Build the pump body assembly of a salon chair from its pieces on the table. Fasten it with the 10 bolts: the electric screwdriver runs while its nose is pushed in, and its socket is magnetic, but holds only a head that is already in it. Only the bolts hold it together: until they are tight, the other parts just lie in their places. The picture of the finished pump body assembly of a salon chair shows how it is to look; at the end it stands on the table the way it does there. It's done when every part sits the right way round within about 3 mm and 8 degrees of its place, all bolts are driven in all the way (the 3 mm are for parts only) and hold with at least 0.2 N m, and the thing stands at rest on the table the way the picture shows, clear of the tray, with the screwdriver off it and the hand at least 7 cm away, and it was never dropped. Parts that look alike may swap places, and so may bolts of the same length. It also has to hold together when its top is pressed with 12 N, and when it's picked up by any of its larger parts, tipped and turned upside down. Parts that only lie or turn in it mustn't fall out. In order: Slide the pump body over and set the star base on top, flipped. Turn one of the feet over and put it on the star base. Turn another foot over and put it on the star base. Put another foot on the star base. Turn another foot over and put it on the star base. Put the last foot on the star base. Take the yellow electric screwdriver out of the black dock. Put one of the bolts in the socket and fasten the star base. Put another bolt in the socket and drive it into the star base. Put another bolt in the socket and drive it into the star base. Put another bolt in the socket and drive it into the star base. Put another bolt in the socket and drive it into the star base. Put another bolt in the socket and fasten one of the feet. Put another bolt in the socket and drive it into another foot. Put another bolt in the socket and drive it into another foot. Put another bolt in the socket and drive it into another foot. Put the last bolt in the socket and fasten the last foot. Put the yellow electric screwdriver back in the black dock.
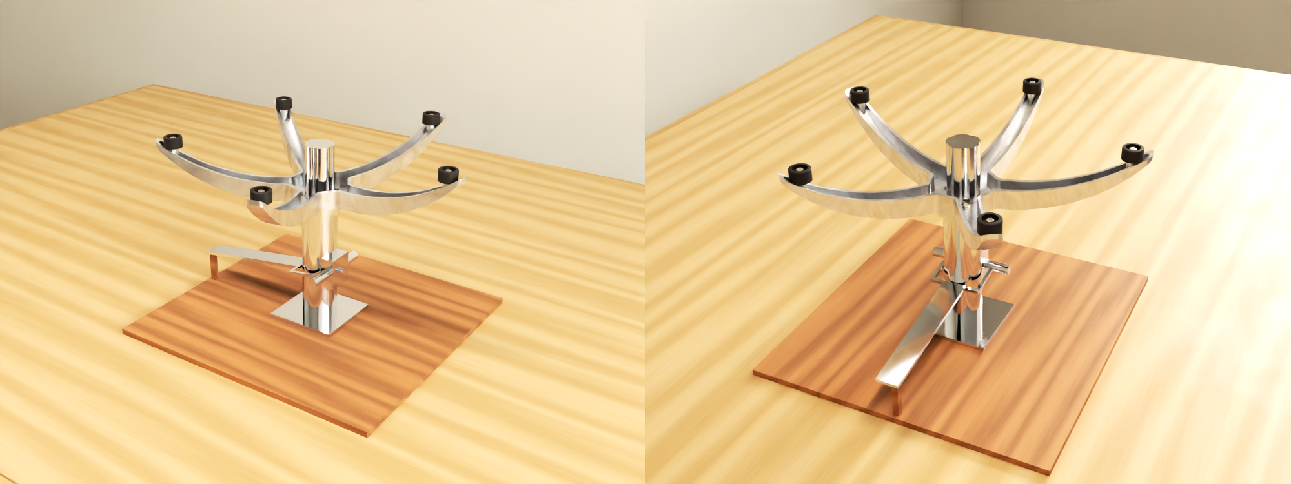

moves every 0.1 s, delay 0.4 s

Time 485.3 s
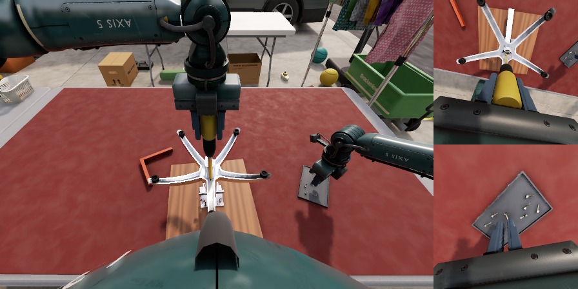C548 R589645334500600500583500555008e622559274 L499574319500600496600500499034e426519305 E500547

L500499501
hold
hold
hold
hold
hold
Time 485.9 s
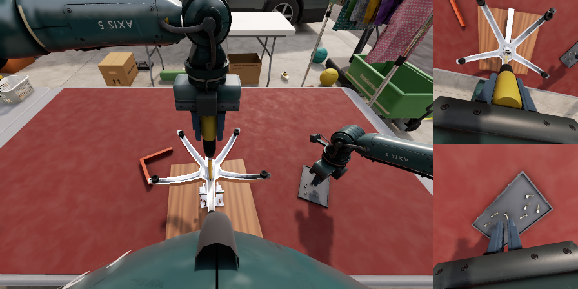C548 R589645334500600500583500555008e622559274 L499574319500600496600500499034e426519305 E500547

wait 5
L500498501
hold
L501498500
L501499500
L500501500
L500501501
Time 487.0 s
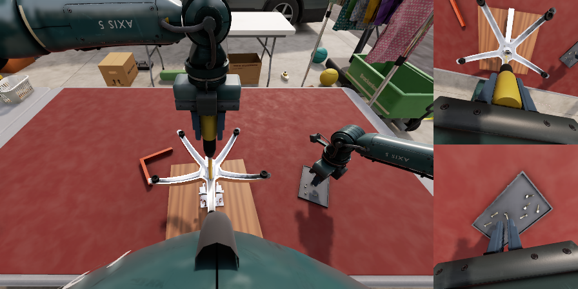C548 R589645334500600500583500555008e622559274 L499574319500600496600500499034e426519305 E500547

hold
hold
L500500500
hold
L499500501
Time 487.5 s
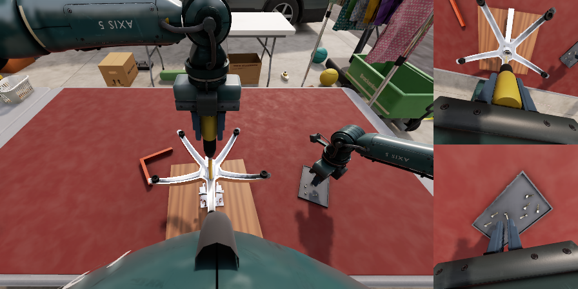C548 R589645334500600500583500555008e622559274 L499574319500600496600500499034e426519305 E500547

L500500501
L501501501501500500500
hold
L500502501
hold
hold
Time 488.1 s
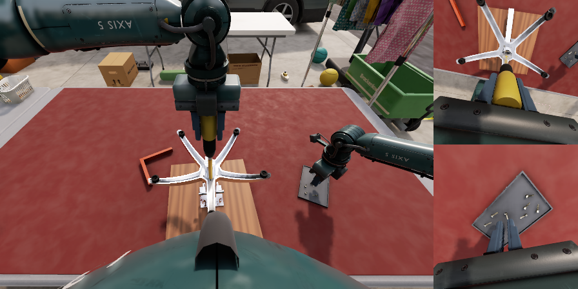C548 R589645334500600500583500555008e622559274 L499574319500600496600500499034e426520305 E500547

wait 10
L500501501
L500499500
L500498500
hold
L500499501
L500500501
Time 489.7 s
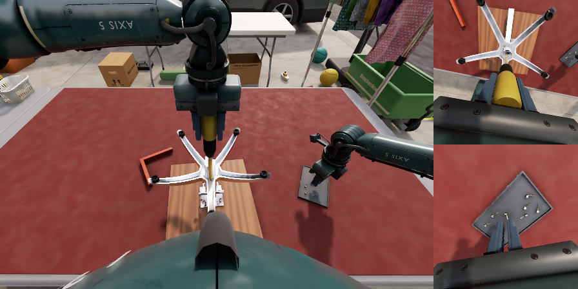C548 R589645334500600500583500555008e622559274 L499574319500600496600500499034e426520305 E500547

hold
L500501501
hold
L500501500
hold
L499500500
hold
L501500501
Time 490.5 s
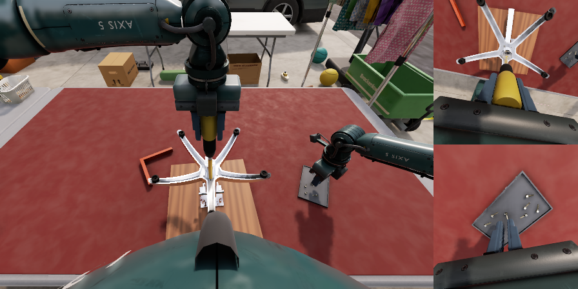C548 R589645334500600500583500555008e622559274 L499574319500600496600500499034e426520305 E500547

hold
L501501501
hold
hold
hold
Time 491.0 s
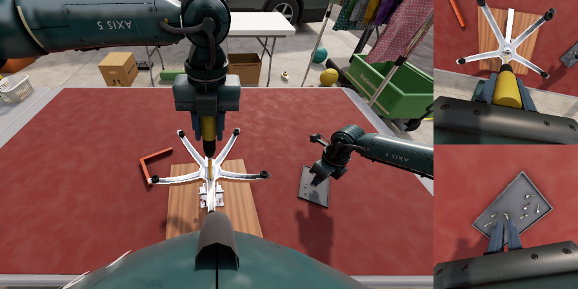C548 R589645334500600500583500555008e622559274 L499574319500600496600500499034e426519305 E500547

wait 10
L500500500
L500498500
hold
hold
L500499501
L500501501
hold
L500500502
L500500501
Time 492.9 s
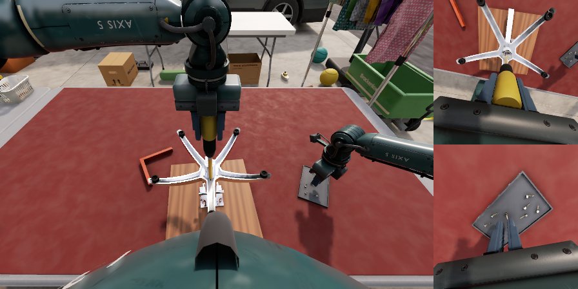C548 R589645334500600500583500555008e622559274 L499574319500600497600500499034e426519305 E500547

L500500500
hold
L499500501
L500500501
L501501501501500500500
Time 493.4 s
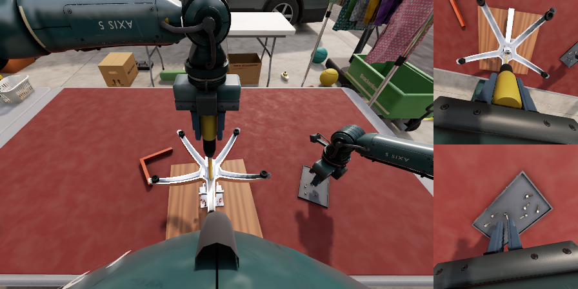C548 R589645334500600500583500555008e622559274 L499574319500600496600500499034e426520305 E500547

L501501500
hold
hold
L500502501
hold
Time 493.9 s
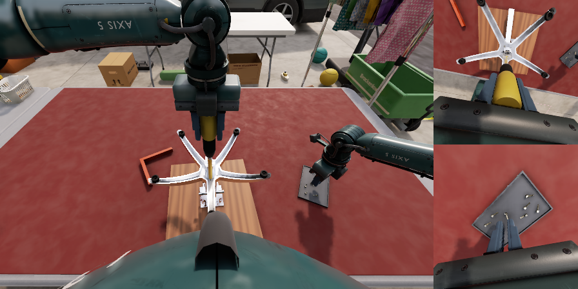C548 R589645334500600500583500555008e622559274 L499574319500600496600500499034e426520305 E500547

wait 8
L500500501
L500499502
L500498502
L500498502
L500499502
L500500502
L500501502
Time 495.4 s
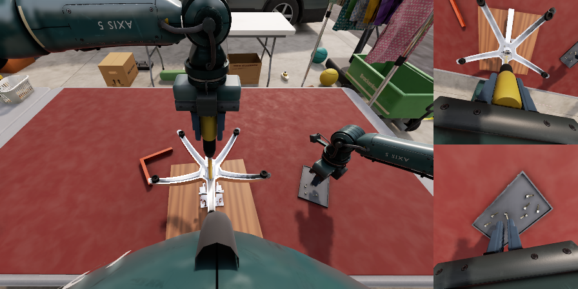C548 R589645334500600500583500555008e622559274 L499574319500600496600500499034e426519305 E500547

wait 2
L500501501
L500501500
L500501501
hold
L501501502
hold
L501502501
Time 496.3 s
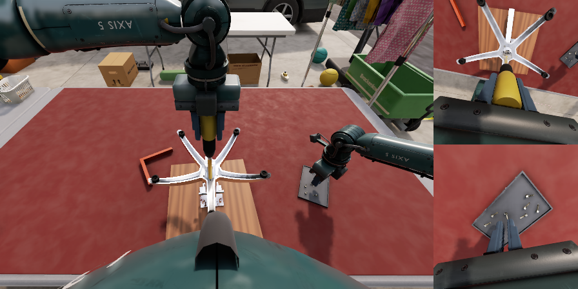C548 R589645334500600500583500555008e622559274 L498574319500600496600500499034e426520305 E500547

L500502501
hold
hold
hold
hold
hold
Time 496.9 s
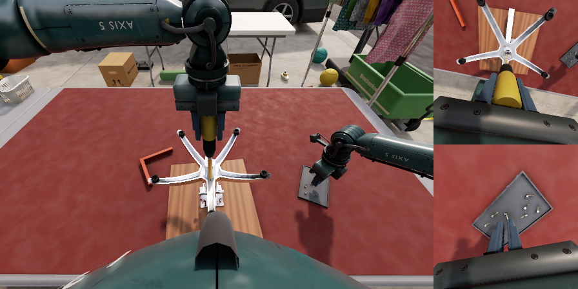C548 R589645334500600500583500555008e622559274 L498574320499600496600500499034e426520305 E500547

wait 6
L500500501
L500499501
L501498501
hold
L501499502
L501500502
L500501502
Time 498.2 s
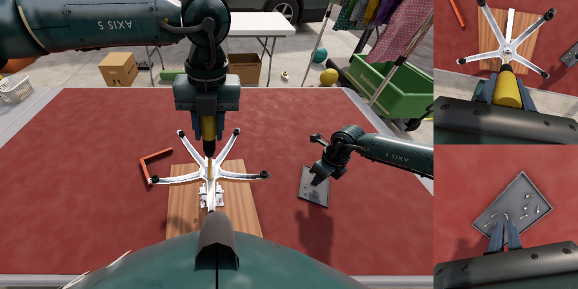C548 R589645334500600500583500555008e622559274 L498574319500600496600500499034e426520305 E500547

hold
hold
L501500501
hold
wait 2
L502500502
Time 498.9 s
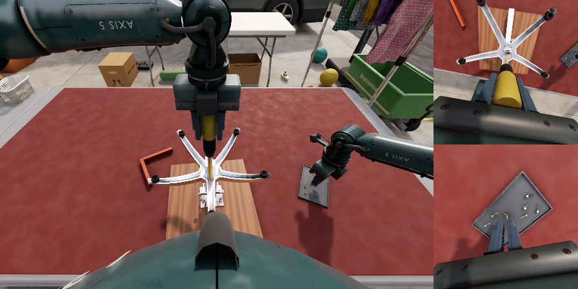C548 R589645334500600500583500555008e622559274 L499574320500600496600500499034e426520305 E500547

hold
L501501502
hold
hold
hold
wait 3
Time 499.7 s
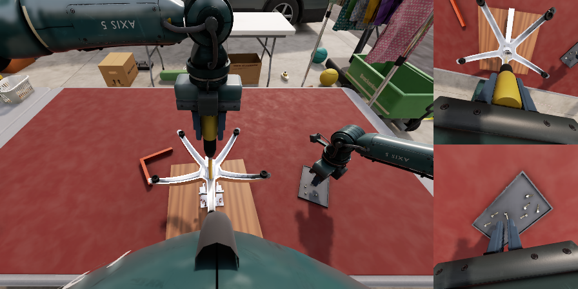C548 R589645334500600500583500555008e622559274 L499574320499600496600501499034e426520305 E500547

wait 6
L500500501
L500499501
hold
L500498501
L499499501
L499500501
hold
L500500502
L500500501
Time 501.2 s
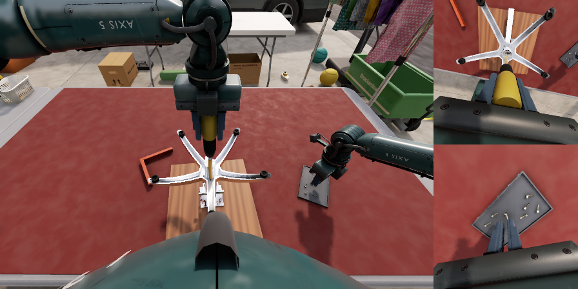C548 R589645334500600500583500555008e622559274 L499574319500600496600500499034e426520305 E500547

hold
L499500500
L499500501
hold
L501500501
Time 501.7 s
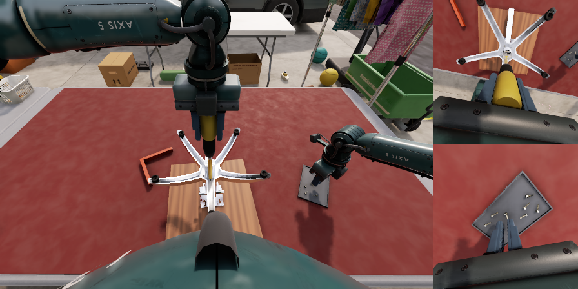C548 R589645334500600500583500555008e622559274 L498574319500600496600500499034e426520305 E500547

L501501501
hold
L500502501
hold
hold
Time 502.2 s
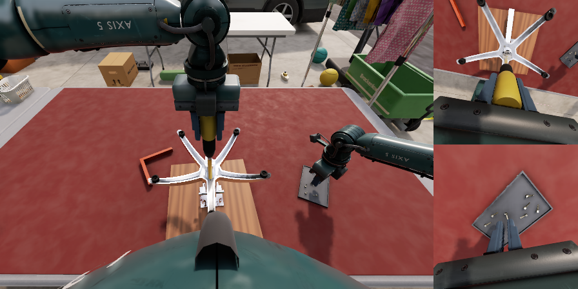C548 R589645334500600500583500555008e622559274 L498574319500600496600500499034e425520305 E500547

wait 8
L500501501
L500500501
L500498501
L501498501
L502498502
L502499501
L501500501
L501501502
hold
L501500501
L500500500
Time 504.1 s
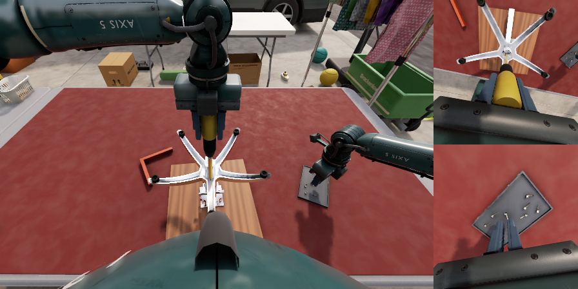C548 R589645334500600500583500555008e622559274 L499574319499600496600501499034e426520305 E500547

L500500501
hold
L501500502
hold
L501501502
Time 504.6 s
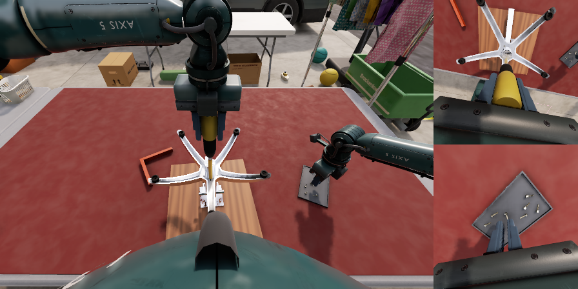C548 R589645334500600500583500555008e622559274 L499574319499600496600500499034e426520305 E500547

hold
L500501502
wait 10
L500500502
L500499501
L500498500
L500498499
L500499499
L500501500
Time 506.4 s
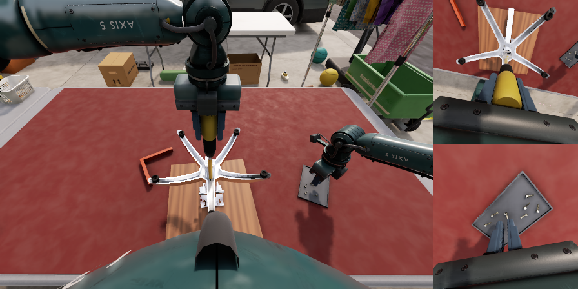C548 R589645334500600500583500555008e622559274 L499574320500600496600500499034e426520305 E500547

hold
hold
hold
L500501499
hold
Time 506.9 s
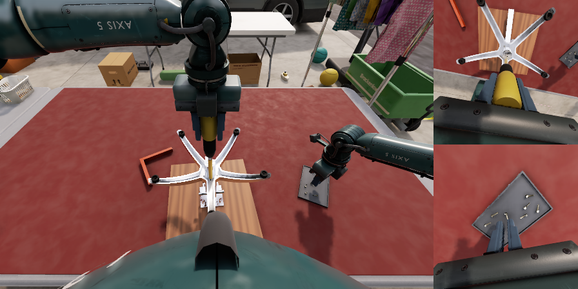C548 R589645334500600500583500555008e622559274 L499574319500600497600500499034e426520305 E500547

L500501500
hold
L501501501
hold
hold
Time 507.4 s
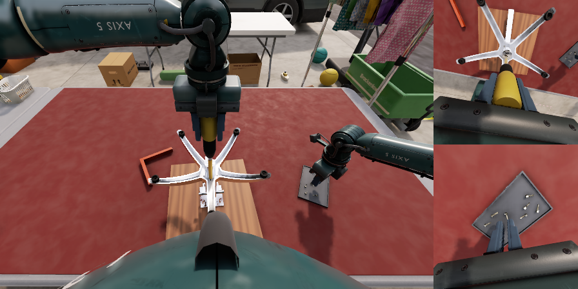C548 R589645334500600500583500555008e622559274 L499574319500600498600500499034e426519305 E500547

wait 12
L500500500
L500498500
L500498501
L500498502
L500499503
L500500502
hold
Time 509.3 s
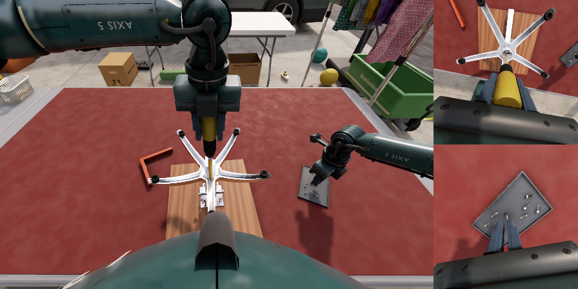C548 R589645334500600500583500555008e622559274 L499574319500600497600500499034e426519305 E500547

L500500502
L500500501
L500500500
hold
L500501502
hold
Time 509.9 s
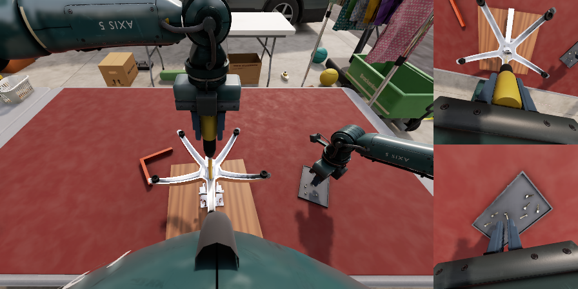C548 R589645334500600500583500555008e622559274 L499574320500600496600500499034e426520305 E500547

L501501502
L501502502
hold
L500502502
hold
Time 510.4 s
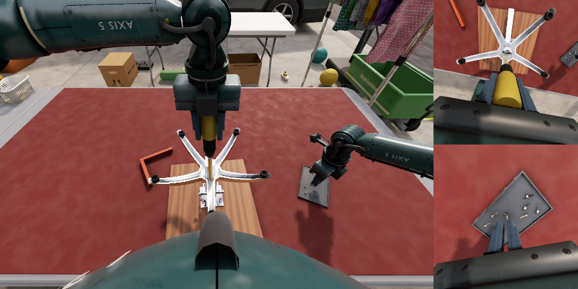C548 R589645334500600500583500555008e622559274 L499574320500600496600500499034e426520305 E500547

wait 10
L500500501
L500499501
L499499500
hold
hold
L499500501
hold
hold
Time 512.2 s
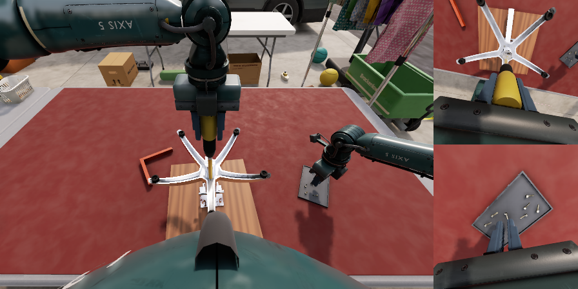C548 R589645334500600500583500555008e622559274 L498574319500600496600500499034e426520305 E500547

hold
L501500500
L500500500
hold
L501500500
hold
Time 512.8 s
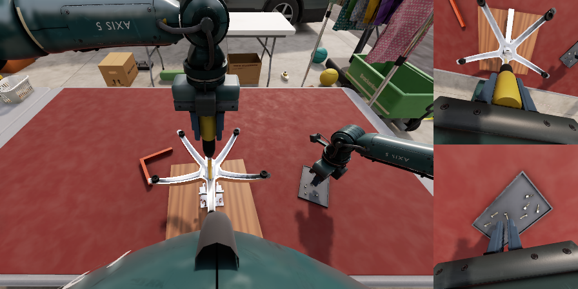C548 R589645334500600500583500555008e622559274 L498574319500600497600500499034e425520305 E500547

hold
L500501500
hold
hold
hold
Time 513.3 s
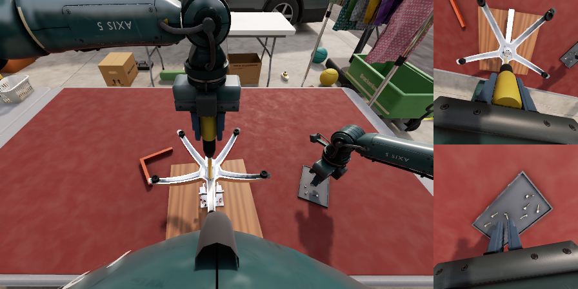C548 R589645334500600500583500555008e622559274 L498574319499600497600500499034e426520305 E500547

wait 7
L500500500
L500499500
L500498501
L501498502
L501498502
L501500502
L501501502
hold
hold
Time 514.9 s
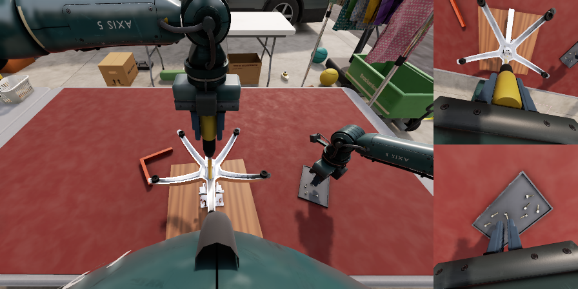C548 R589645334500600500583500555008e622559274 L498574319499600496600500499034e426520305 E500547

hold
L500501501
hold
L499501502
L500501502
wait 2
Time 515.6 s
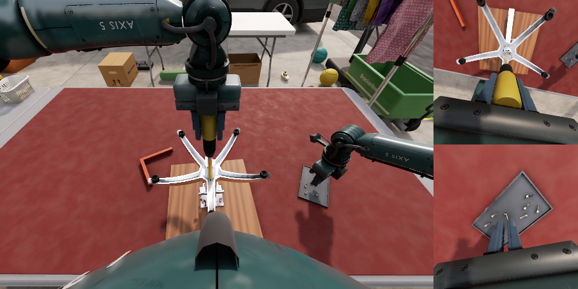C548 R589645334500600500583500555008e622559274 L499574320499600496600501499034e426520305 E500547

hold
L500501502
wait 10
L500500502
L500499502
L501498501
L502498500
hold
L502500500
L501500501
hold
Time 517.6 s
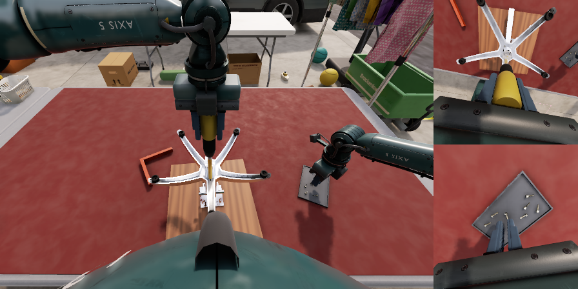C548 R589645334500600500583500555008e622559274 L499574320500600496600500499034e426520305 E500547

hold
L500499500
hold
L500499501
hold
L501500501
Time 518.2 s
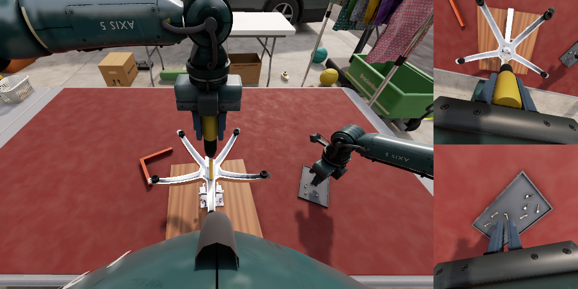C548 R589645334500600500583500555008e622559274 L499574319500600496600500499034e426520305 E500547

hold
L500501500
hold
hold
hold
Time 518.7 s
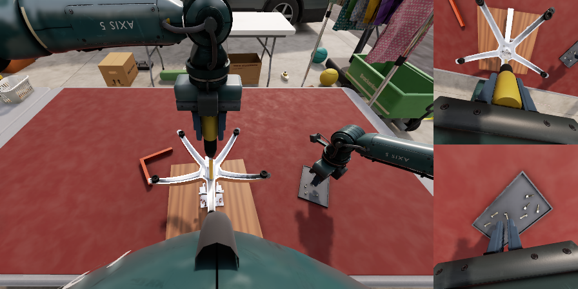C548 R589645334500600500583500555008e622559274 L499574319500600496600500499034e426520305 E500547

hold
hold
hold
hold
hold
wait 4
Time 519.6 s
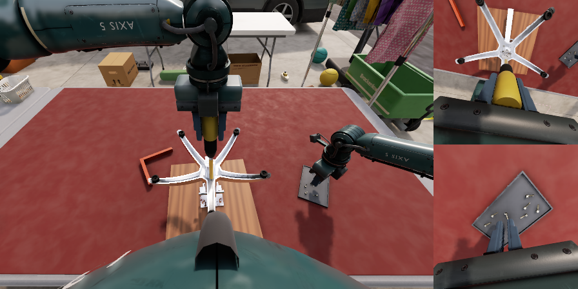C548 R589645334500600500583500555008e622559274 L499574319500600497600500499034e426520305 E500547

L500499501
L500498501
hold
L500498502
L500499502
L500500502
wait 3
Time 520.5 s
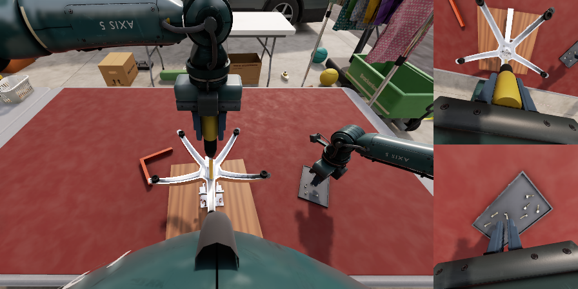C548 R589645334500600500583500555008e622559274 L499574319500600496600500499034e426520305 E500547

L499500501
L499499501
hold
L500500502
hold
L500501502
hold
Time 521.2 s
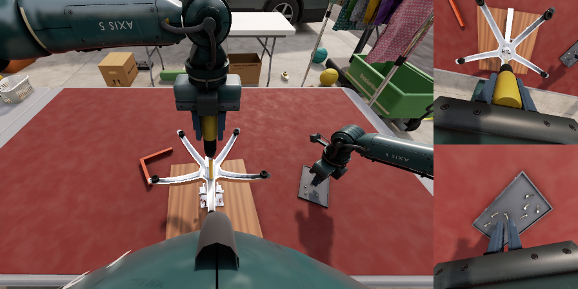C548 R589645334500600500583500555008e622559274 L499574319500600496600500499034e426520305 E500547

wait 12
L499499502
L499498503
hold
L499498502
L499500502
hold
